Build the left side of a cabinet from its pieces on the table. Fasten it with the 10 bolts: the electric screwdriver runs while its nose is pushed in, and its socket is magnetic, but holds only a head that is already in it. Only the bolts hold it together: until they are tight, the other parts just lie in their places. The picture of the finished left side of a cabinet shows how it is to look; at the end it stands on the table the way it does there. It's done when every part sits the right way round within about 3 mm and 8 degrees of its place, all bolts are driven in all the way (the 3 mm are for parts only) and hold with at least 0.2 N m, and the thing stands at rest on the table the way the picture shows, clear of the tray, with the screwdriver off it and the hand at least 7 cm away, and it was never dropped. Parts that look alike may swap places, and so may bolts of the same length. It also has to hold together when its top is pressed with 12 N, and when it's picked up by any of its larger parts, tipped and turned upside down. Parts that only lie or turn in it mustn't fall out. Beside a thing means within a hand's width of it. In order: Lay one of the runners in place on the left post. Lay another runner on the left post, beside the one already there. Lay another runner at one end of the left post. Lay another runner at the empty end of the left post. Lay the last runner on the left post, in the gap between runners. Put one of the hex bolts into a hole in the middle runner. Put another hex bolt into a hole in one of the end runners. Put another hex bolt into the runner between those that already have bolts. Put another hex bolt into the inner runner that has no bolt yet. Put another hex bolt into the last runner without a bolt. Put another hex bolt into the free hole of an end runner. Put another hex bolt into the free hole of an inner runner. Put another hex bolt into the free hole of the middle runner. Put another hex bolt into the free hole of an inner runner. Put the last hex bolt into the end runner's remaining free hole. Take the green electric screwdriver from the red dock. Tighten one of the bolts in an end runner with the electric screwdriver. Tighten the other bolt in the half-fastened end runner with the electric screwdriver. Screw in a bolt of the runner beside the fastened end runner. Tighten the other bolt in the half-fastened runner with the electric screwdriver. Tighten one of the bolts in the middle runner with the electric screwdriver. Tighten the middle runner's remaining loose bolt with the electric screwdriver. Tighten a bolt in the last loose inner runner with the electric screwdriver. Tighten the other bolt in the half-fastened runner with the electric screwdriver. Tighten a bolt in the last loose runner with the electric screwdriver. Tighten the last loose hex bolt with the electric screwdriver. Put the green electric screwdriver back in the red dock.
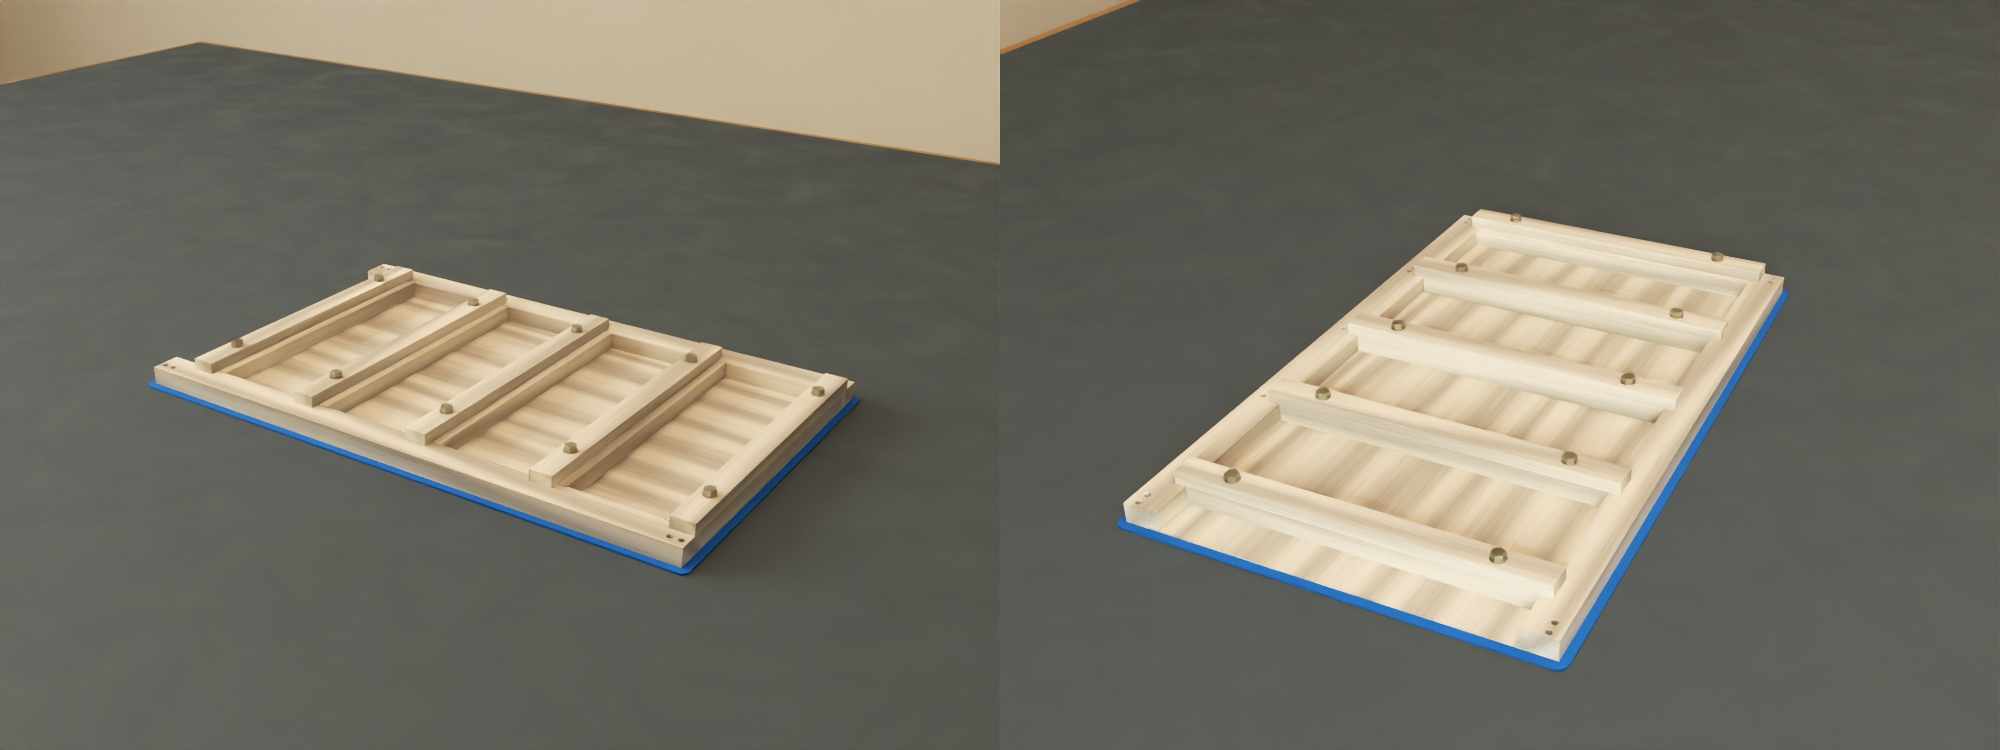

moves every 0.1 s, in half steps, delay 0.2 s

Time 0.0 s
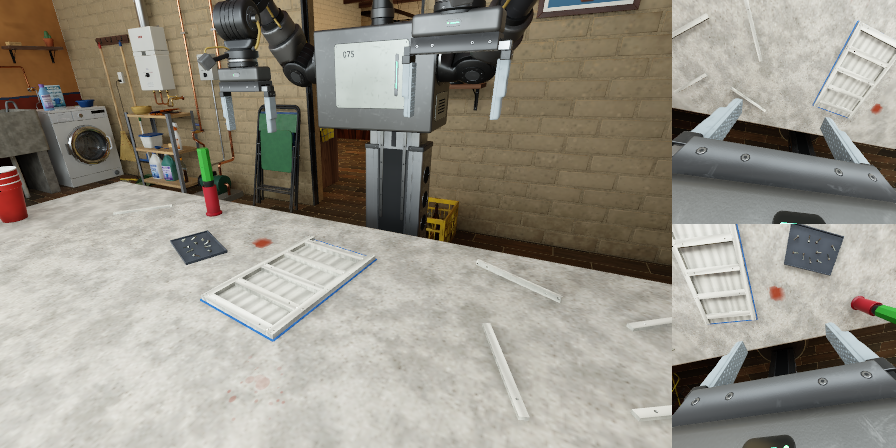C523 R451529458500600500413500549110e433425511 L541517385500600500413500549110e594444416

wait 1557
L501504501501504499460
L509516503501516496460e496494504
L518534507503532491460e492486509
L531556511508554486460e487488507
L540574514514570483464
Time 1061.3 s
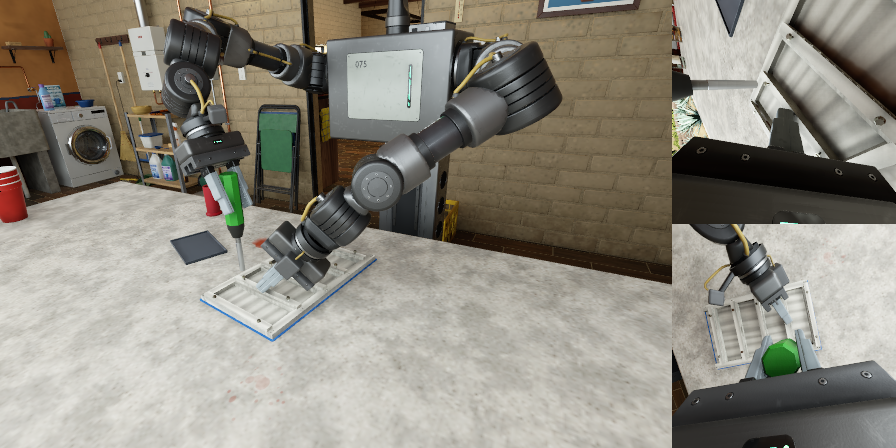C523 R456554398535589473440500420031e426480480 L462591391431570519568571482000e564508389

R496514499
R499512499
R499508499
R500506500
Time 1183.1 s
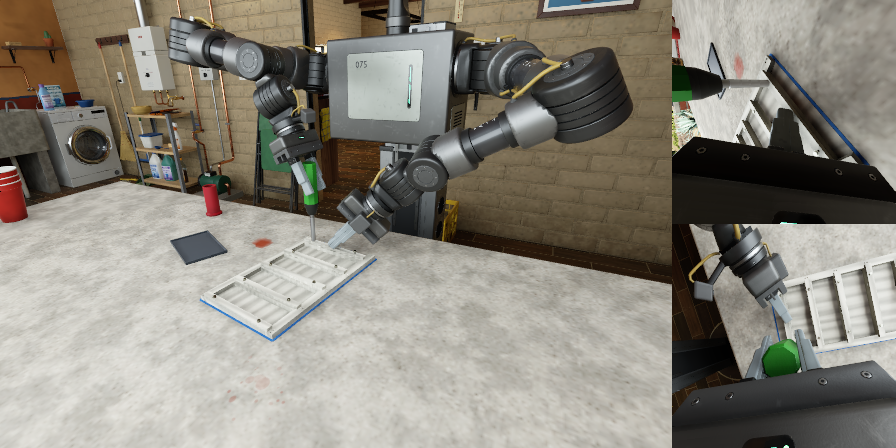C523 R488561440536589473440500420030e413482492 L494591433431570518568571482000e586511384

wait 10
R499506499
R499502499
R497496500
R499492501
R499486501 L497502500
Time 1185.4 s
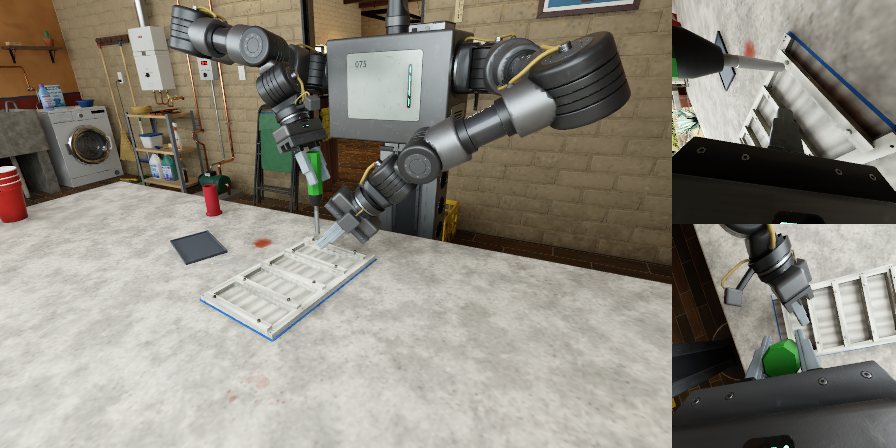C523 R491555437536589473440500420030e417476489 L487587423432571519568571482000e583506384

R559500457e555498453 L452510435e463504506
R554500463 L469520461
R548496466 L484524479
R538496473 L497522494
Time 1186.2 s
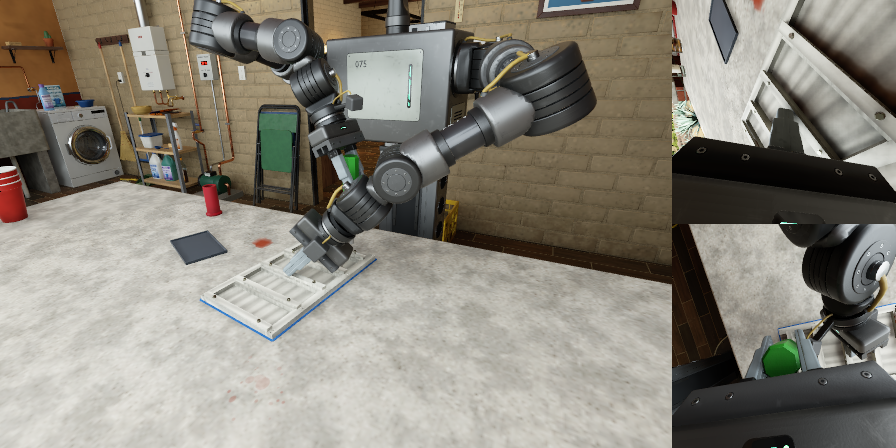C523 R511554422536589473440500420030e435476474 L473591405432570519568571482000e574509386

hold
hold
hold
hold
hold
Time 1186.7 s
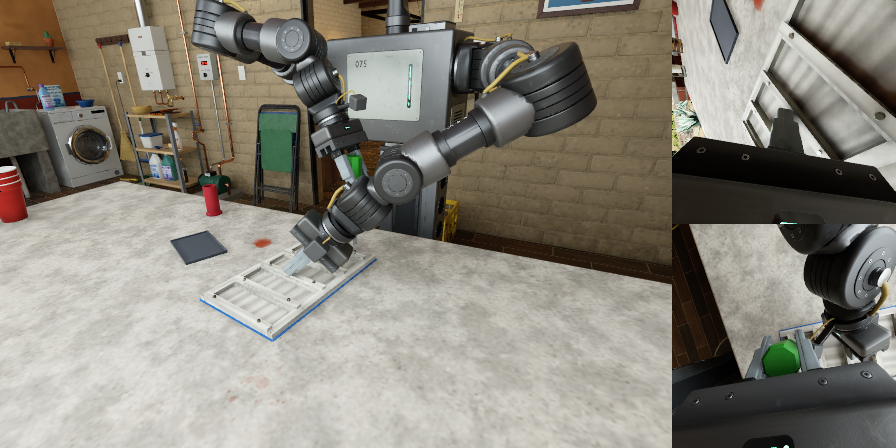C523 R511554422536589473440500420030e436477473 L473591405431570519568571482000e575509386

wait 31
R499502499
R499512499
R500520500
R500520500
R500518500
R499518499
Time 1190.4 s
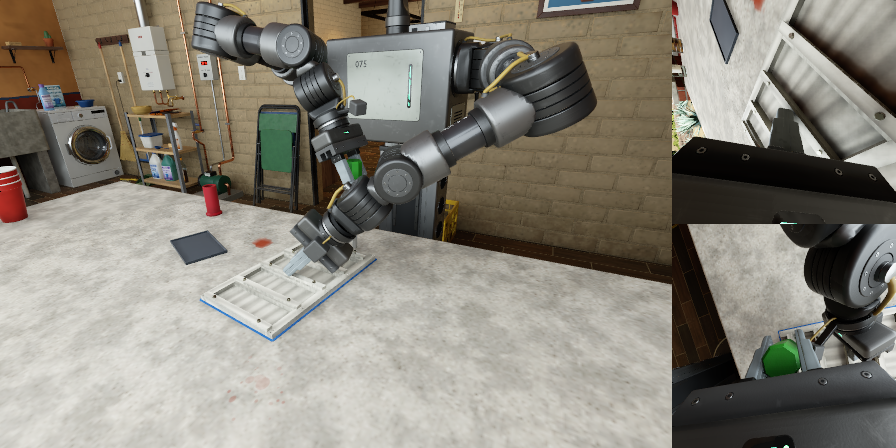C523 R511557422536589473440500420030e436478473 L473591405431570519568571482000e575509386

R499516499
R499514499
hold
R499510499
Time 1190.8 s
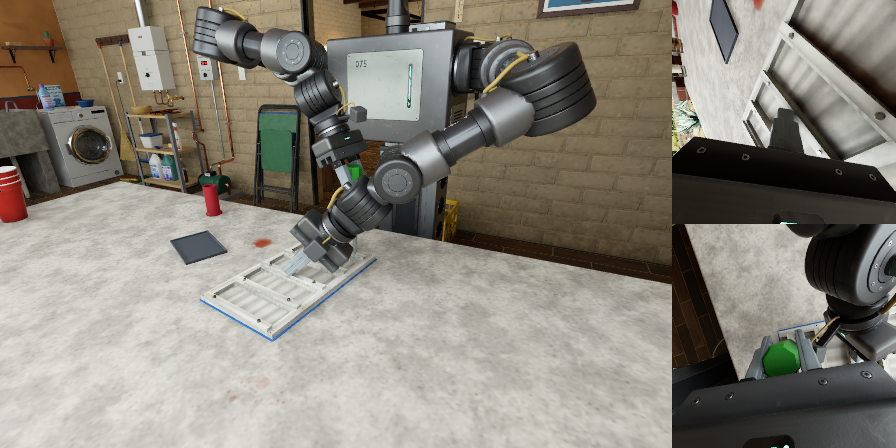C523 R512559422536589473440500420030e436480472 L473591405431570519568571481000e574509386

hold
hold
R499508499
hold
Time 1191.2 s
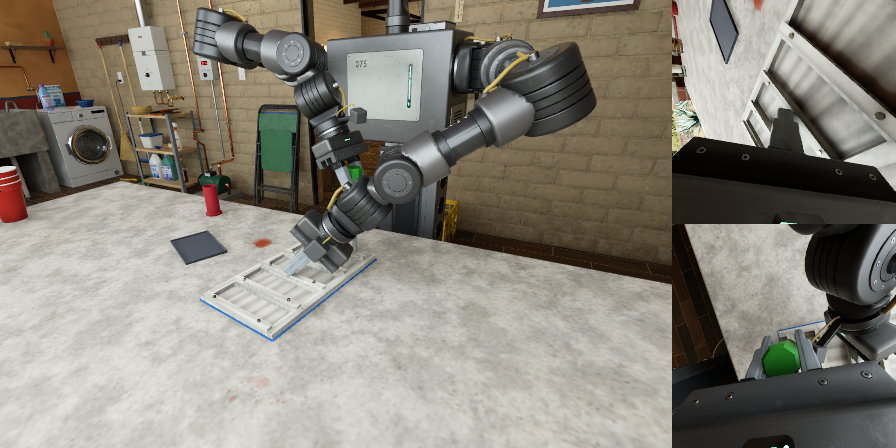C523 R511560422536589473440500420030e436481472 L473591405431570519568571482000e574509386

hold
R499508499
R499510499e501500499
hold
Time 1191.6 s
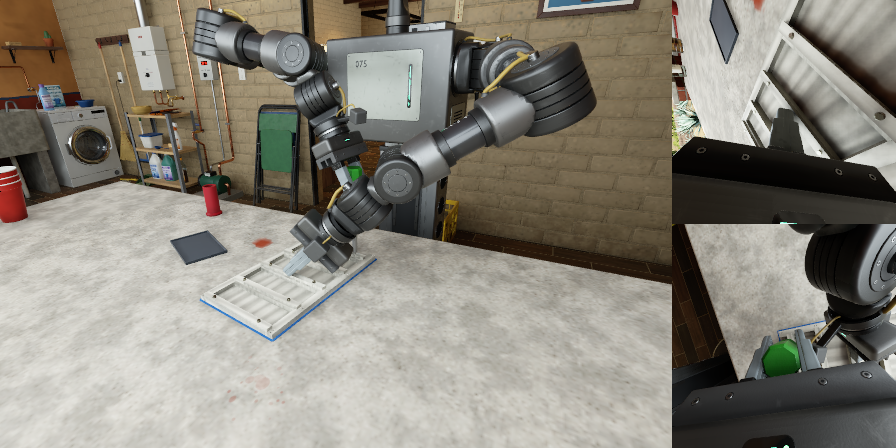C523 R511560422536589473440500420030e436481472 L473591405431570519568571482000e574509386

hold
hold
hold
hold
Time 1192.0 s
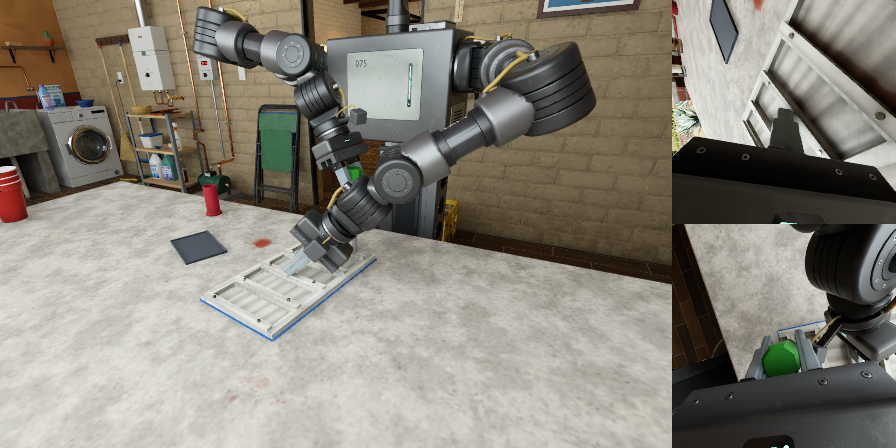C523 R511560422536589473440500420030e436480472 L473591405431570519568571481000e574509386

R500510500
hold
R500508497
hold
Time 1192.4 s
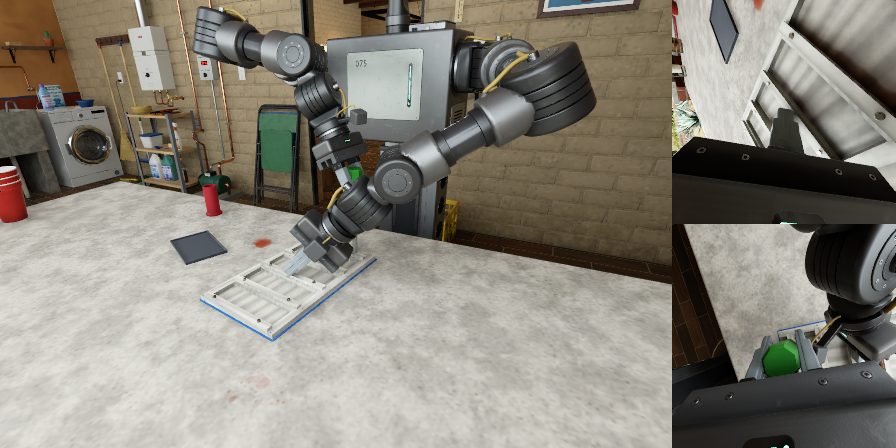C523 R512560422536589473440500420030e436480472 L473591405431570519568571482000e574509386

R499508499
hold
R499510499
hold
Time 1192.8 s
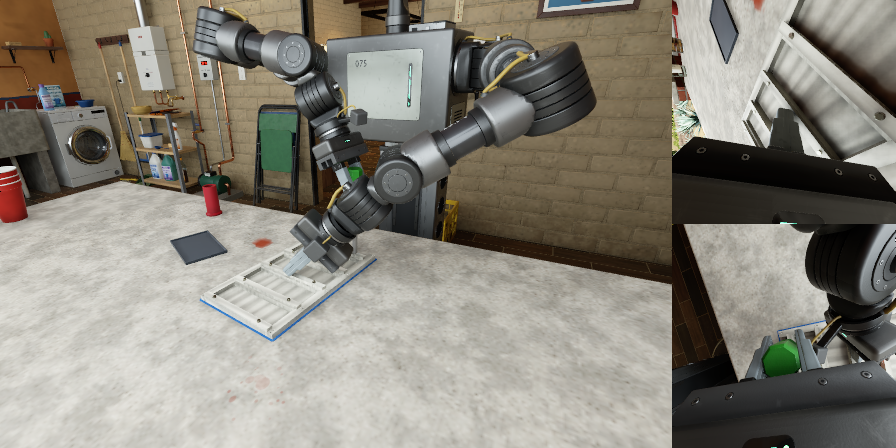C523 R512560422536589473440500420030e436480472 L473591405431570519568571482000e574509386

R499510499
hold
hold
hold
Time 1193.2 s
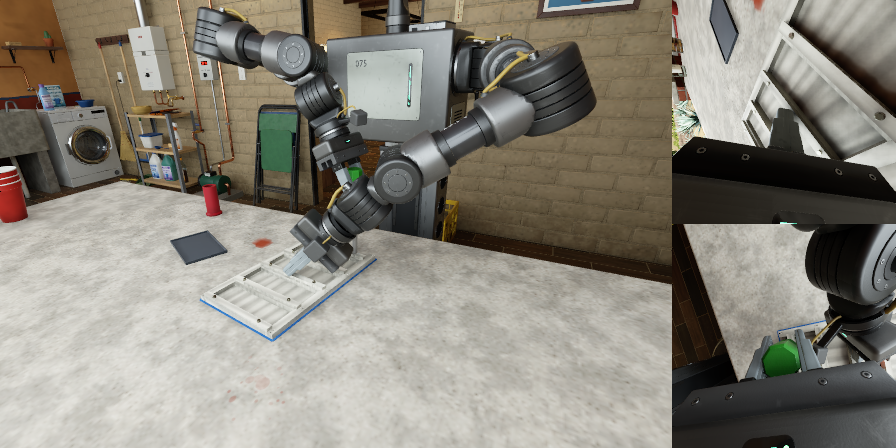C523 R512560422536589473440500420030e436481472 L473591405431570519568571482000e574509386

hold
hold
R500510500
hold
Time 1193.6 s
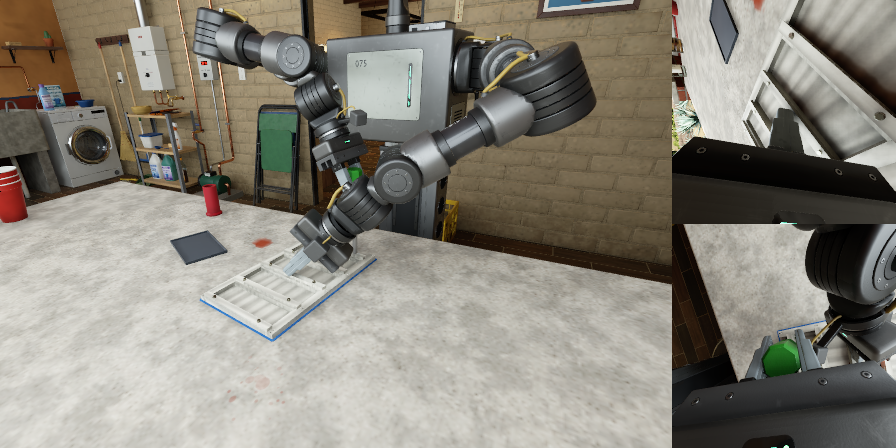C523 R512560422536589473440500420030e436481472 L473591405431570519568571482000e574509386

hold
hold
R499510499
hold
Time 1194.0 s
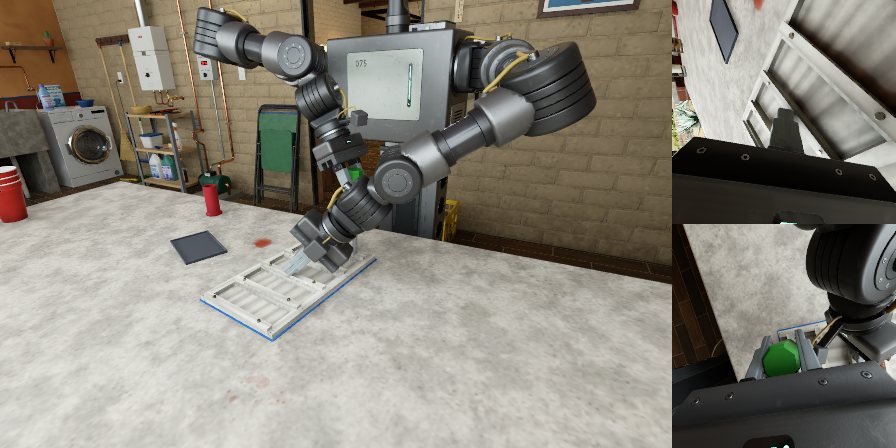C523 R512561422536589473440500420030e436481472 L473591405431570519568571482000e574509386

hold
R499510499
hold
hold
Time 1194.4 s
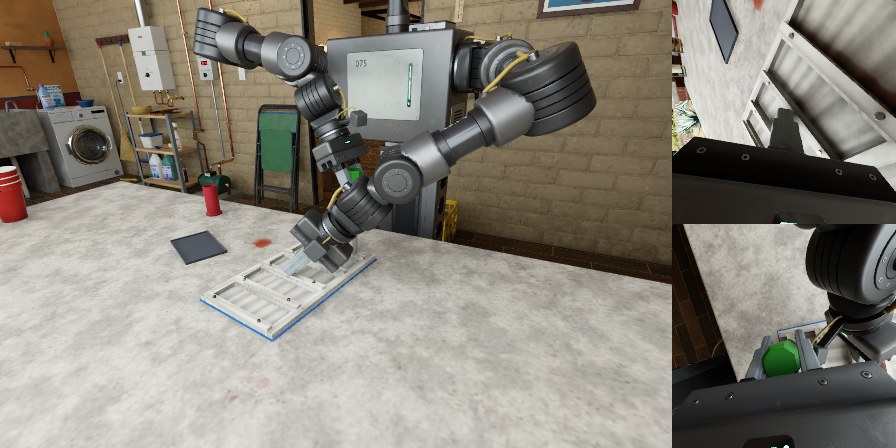C523 R512561422536589473440500420030e436481472 L473591405431570519568571482000e574509386

R499510499
hold
hold
hold
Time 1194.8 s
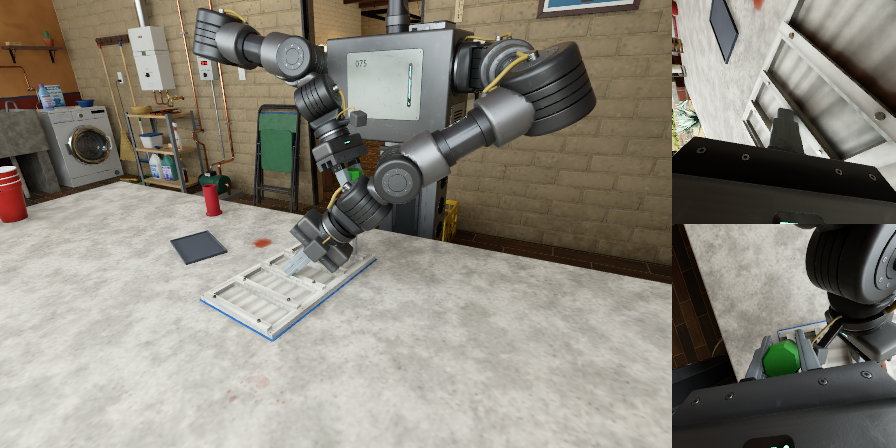C523 R512561422536589473440500420030e436481472 L473591405431570519568571482000e574509386

hold
hold
hold
hold
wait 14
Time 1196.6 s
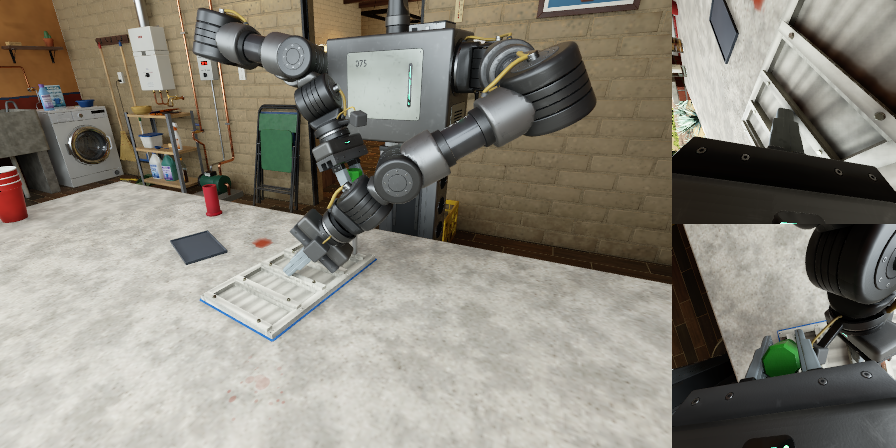C523 R512561422536589473440500420030e436481472 L473591405431570519568571482000e574509386

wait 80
R500508500
R499502499
R499492499
R497482500
R493472501 L500504500
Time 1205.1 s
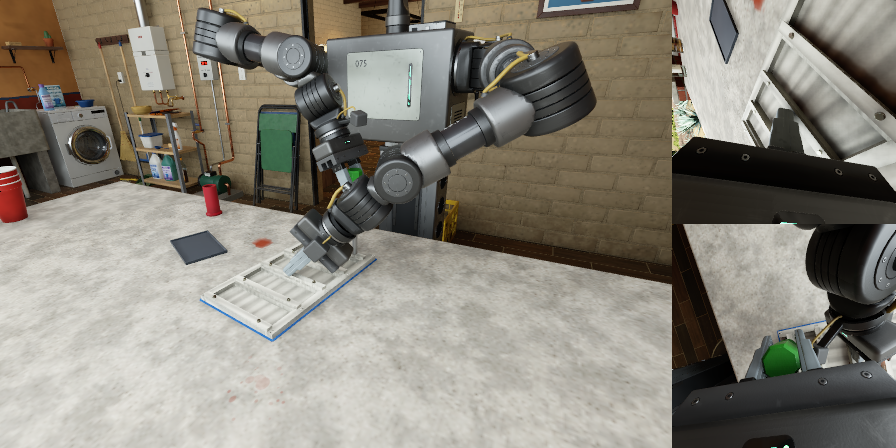C523 R512561422536589473440500420030e436481472 L473591405431570519568571482000e574509386

R482458504 L500498500
R459460510 L504482499
R435464517e449474546 L508464497
R412466523500498500500 L523446494
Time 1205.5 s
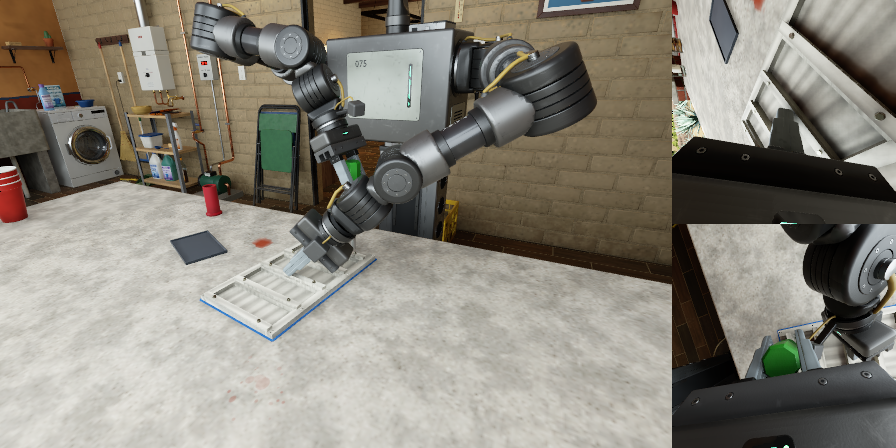C523 R510555422536589473440500420030e435478474 L473591405432571519568571482000e574508386

R400470525500496500500 L541438493500500500530
R393472523500494500500e433484571 L556428486e564442493
R390476523500494500500 L565424485
R390478523501494501500 L568424485
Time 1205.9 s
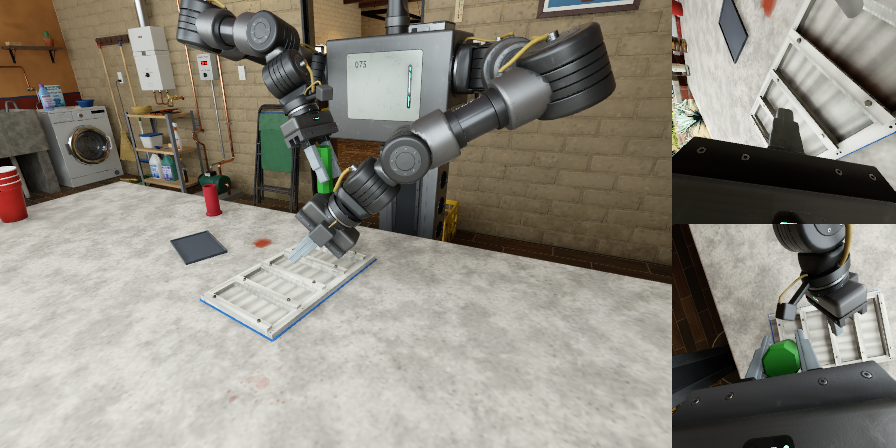C523 R494549426537589473441500419030e423473484 L477581403432571518568571482000e581502385

R393478520501494501500 L568430485
R391478516501494501500e461486562 L556442486
R390474515500492500500 L540458488
R388474513499492501500 L520476494
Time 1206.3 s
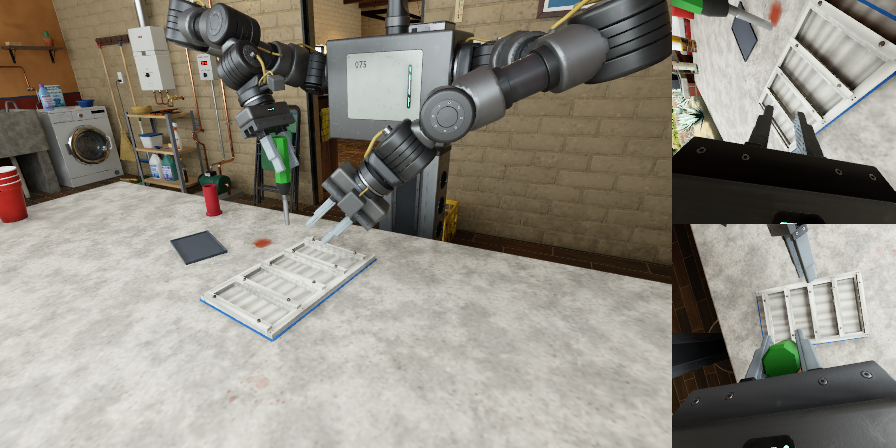C523 R472544430537589475444500417030e411472499 L490566400432571518568571482030e596491384

R388476516500494500500
R391478519500494500500 L501498499
R395478523501494501500e489482540
R408478536500492503500
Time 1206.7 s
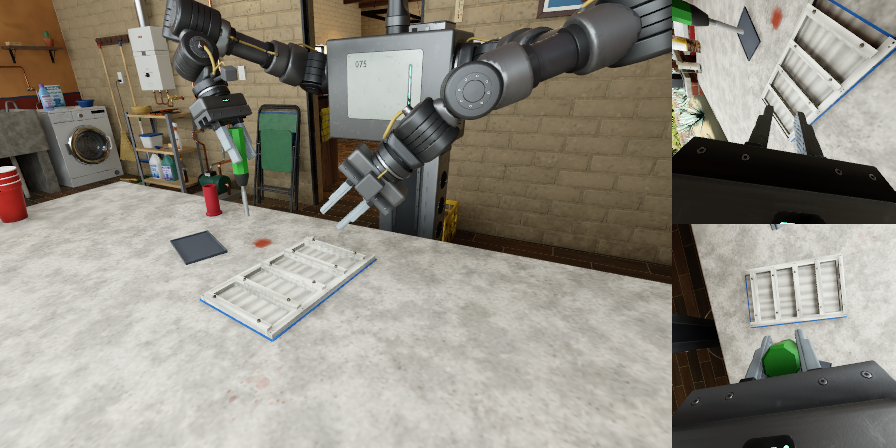C523 R450540433539589477449500414030e405469510 L496560399432571518568571482030e602487385

R424480557499492501500
R440484581500492500500
R452490599500494500500e475492588
R461492608500494500500
